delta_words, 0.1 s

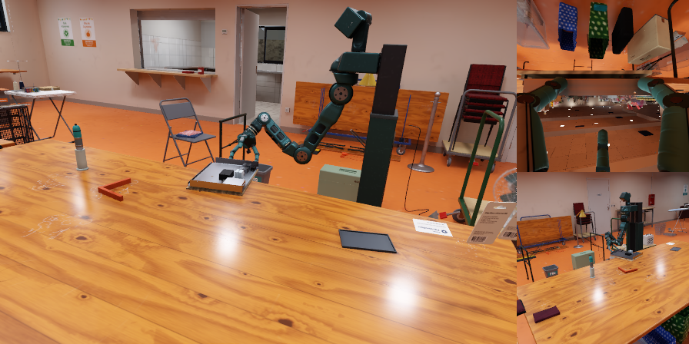R -56 437 1431, -16 50 -85, 80 -44 -41, 119, tips 0 -68 153, 58 34 153, -59 34 152. Base. Camera 494, 2 34 94, 100 -5 0

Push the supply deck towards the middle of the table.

R near 3 open 1t500500500i500500500m500500500 B500500500
